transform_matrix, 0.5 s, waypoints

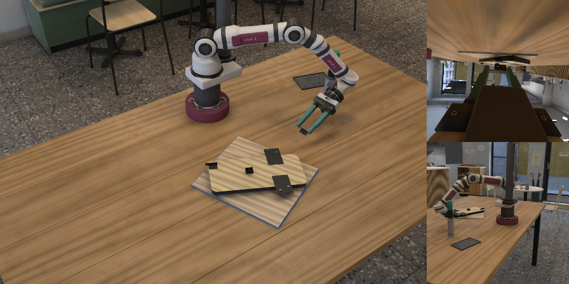R 348 181 66, 12 -90 -41, 99 14 -1, 38. Camera 1183 -754 1045, -63 42 -65, 55 83 0
matrix: -0.062 0.990 0.124 0.348 0.408 0.138 -0.903 0.181 -0.911 -0.005 -0.412 0.066; gripper: 0.038

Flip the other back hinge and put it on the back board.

matrix: -0.058 0.990 0.126 0.349 0.422 0.138 -0.896 0.176 -0.905 0.002 -0.426 0.020; gripper: 0.029
